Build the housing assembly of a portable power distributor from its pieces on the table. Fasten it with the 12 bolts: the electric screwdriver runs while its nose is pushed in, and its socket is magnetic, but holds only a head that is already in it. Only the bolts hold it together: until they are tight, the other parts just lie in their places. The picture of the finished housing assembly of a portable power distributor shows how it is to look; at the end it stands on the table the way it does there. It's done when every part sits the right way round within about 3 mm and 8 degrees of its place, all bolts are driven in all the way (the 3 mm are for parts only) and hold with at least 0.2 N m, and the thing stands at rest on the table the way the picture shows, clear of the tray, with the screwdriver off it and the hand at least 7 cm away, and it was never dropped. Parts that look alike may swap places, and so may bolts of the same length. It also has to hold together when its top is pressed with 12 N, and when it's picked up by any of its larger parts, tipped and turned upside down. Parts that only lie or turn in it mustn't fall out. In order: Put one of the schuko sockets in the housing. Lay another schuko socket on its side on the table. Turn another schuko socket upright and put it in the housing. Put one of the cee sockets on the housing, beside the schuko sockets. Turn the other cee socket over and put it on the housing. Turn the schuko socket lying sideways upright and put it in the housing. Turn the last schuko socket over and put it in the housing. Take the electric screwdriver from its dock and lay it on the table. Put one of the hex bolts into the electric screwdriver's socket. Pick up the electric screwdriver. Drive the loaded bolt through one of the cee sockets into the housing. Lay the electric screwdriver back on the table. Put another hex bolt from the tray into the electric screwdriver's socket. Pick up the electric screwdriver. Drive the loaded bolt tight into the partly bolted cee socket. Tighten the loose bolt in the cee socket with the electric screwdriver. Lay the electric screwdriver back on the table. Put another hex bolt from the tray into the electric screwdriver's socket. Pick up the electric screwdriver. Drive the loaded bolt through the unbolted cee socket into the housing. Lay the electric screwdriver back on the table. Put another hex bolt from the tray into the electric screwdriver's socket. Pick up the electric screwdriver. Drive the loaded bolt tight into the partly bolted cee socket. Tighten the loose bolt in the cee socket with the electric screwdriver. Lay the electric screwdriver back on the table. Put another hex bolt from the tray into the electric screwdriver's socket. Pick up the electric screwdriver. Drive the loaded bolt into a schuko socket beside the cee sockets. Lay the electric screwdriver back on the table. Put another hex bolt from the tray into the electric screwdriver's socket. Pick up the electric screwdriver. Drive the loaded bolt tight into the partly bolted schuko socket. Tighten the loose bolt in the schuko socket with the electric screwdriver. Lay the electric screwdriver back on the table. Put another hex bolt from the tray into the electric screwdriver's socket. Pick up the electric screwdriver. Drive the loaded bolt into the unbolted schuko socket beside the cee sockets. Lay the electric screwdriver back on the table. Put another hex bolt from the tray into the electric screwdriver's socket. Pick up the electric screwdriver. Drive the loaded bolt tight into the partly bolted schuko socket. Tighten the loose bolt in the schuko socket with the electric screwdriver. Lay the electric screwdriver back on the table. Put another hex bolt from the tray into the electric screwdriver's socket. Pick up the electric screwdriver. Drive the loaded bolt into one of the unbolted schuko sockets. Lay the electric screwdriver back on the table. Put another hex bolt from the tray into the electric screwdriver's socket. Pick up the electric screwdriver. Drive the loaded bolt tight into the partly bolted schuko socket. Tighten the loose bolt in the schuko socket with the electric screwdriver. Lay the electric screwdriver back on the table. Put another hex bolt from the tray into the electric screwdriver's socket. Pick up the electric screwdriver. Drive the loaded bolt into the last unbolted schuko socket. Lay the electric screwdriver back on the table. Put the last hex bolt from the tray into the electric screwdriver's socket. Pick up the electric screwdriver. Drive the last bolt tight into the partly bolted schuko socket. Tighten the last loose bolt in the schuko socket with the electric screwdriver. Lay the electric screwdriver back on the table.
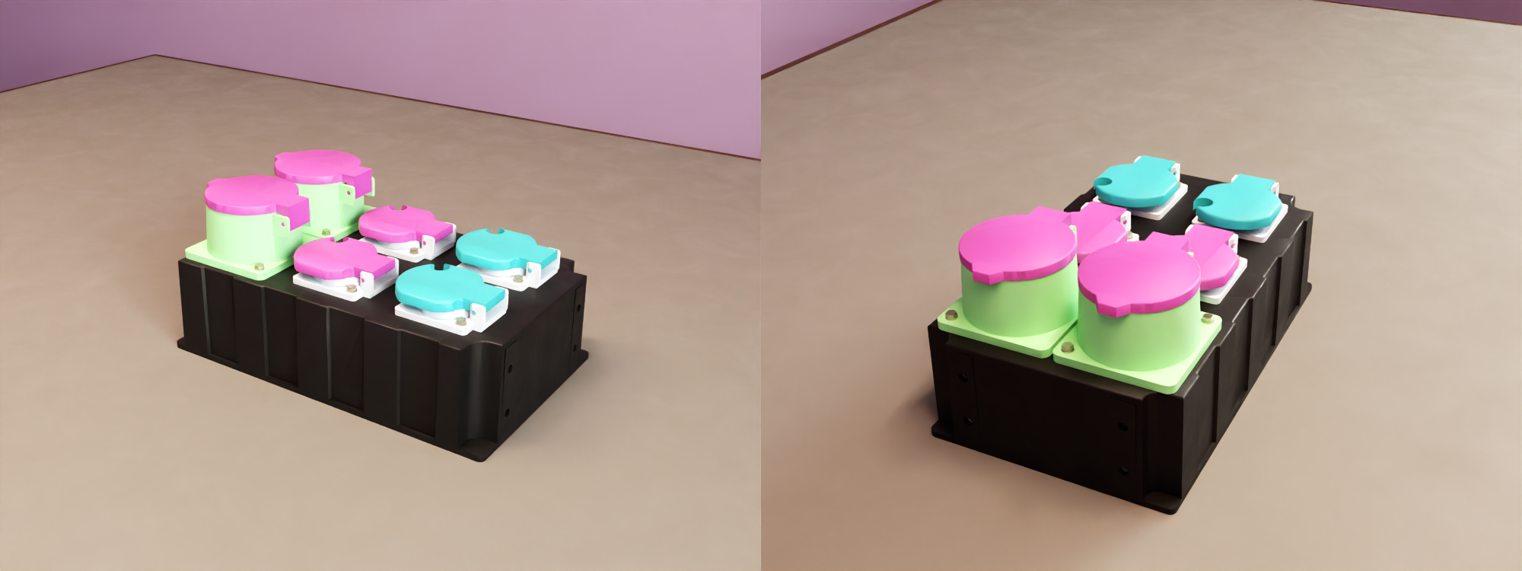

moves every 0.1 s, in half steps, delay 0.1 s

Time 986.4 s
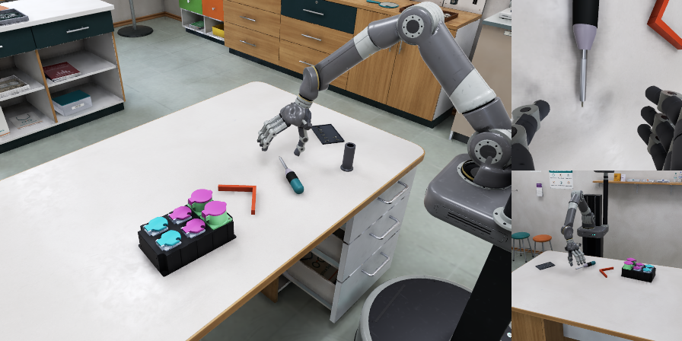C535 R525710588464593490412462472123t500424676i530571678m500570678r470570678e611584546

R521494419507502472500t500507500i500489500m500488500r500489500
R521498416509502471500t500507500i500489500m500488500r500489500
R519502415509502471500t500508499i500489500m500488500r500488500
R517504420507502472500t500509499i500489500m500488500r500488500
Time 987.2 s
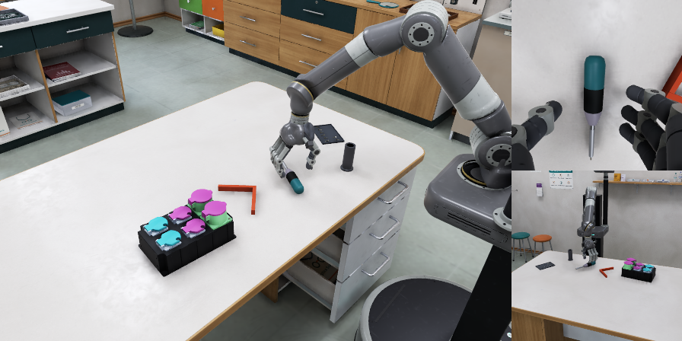C535 R533710557496600499404496472079t500441676i530546678m500543678r470544678e603580520

Rt500511500i500495500m500497500r500496500
Rt500512500m500497500
Rt500501500i500498500m500499500r500499500
Rt500506499i500495499m500495499r500495499
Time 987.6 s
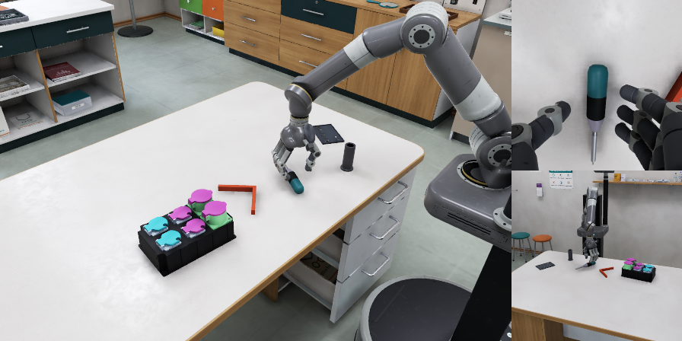C535 R534710555500600500404500472061t500455676i530539679m500538678r470538678e603580518

Rt500514497i500491498m500491498r500491498
Rt500522495i500488497m500488497r500488497
Ri500492498m500493498r500492498
Rt500495502i500507502m500507502r500507502
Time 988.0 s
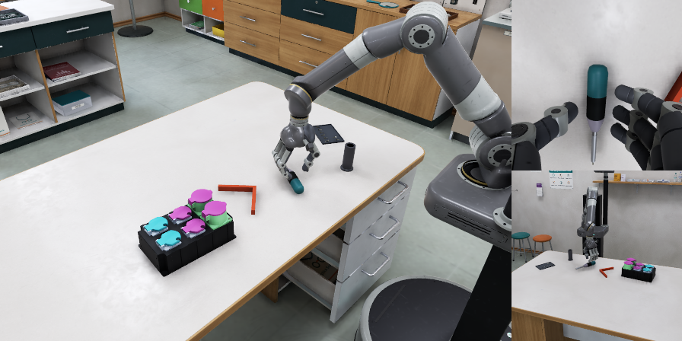C535 R534710555500600500404500472042t500466674i530531677m500530676r470531676e603580518

Ri500510502
hold
hold
hold
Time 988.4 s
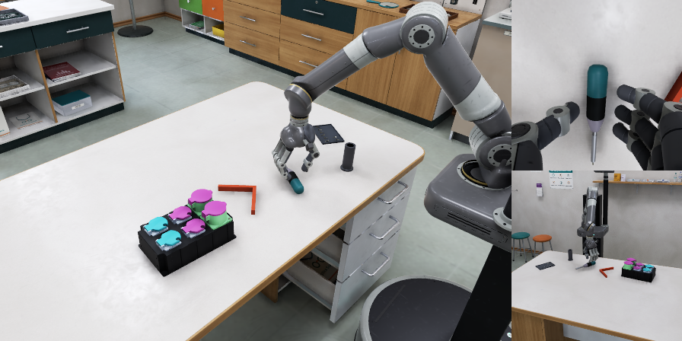C535 R534710555500600500404500472050t500463676i530536678m500536678r470536678e603580518

R500504500
R500512500t500499500
R500522500
R500532500
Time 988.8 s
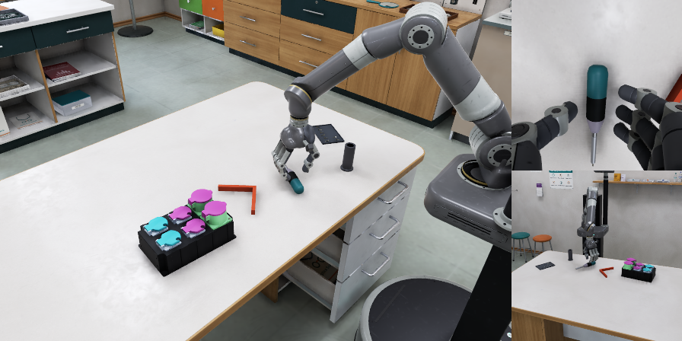C535 R534712555500600500404500472053t500461676i530538678m500537678r470537678e601581519

R500538500
R503540500
R503534500
R500522500499500502500
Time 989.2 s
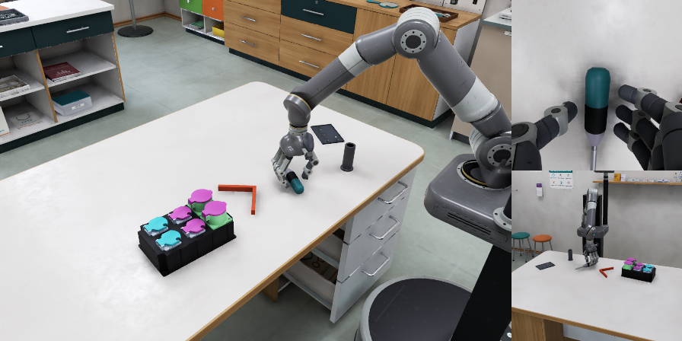C535 R534720555500600500404500472053t500461676i530538678m500537678r470537678e598584520

R500512500
hold
hold
hold
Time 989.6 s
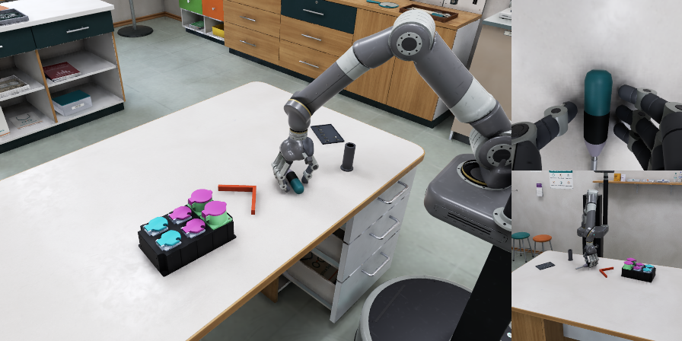C535 R534723555499600500404499472053t500461676i530538678m500537678r470537678e597585521

Rt500505500i500495500m500495500r500494500
hold
Rt500505500i500495500m500494500r500494500
Rt500505500i500495500m500495500r500494500
Rt500505500i500495500m500495500r500494500
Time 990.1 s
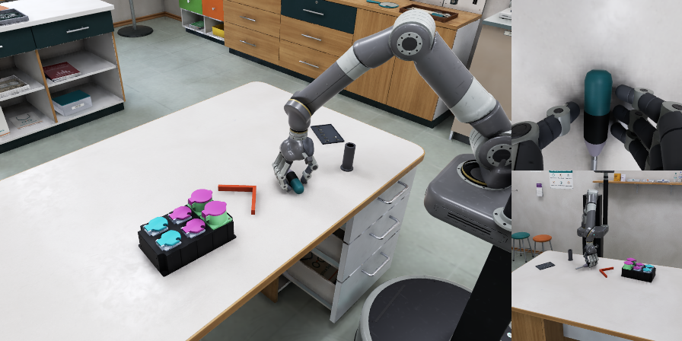C535 R534723555499600500404499472043t500465676i530533678m500532678r470531678e597585521

Rt500505500i500495500m500495500r500494500
Rt500505500i500495500m500495500r500494500
Rt500499500i500495500m500495500r500499500
Rt500499500i500495500m500494500
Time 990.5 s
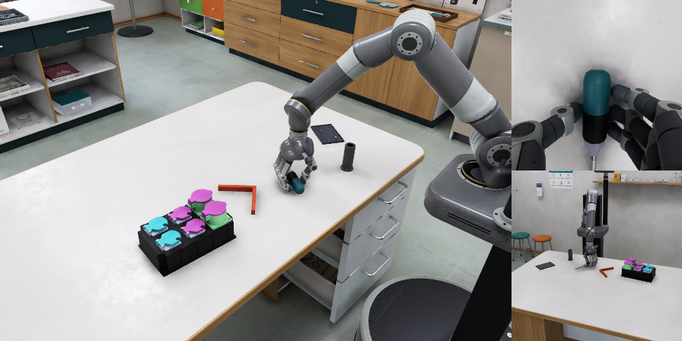C535 R534723555499600500404499472034t500469676i530527678m500527678r470526679e597585521

Ri500499500m500499499
Rt500510497i500498499m500496498r500494498
Rt500520494i500493498m500492497r500489497
Rt500528490i500488496m500487496r500485495
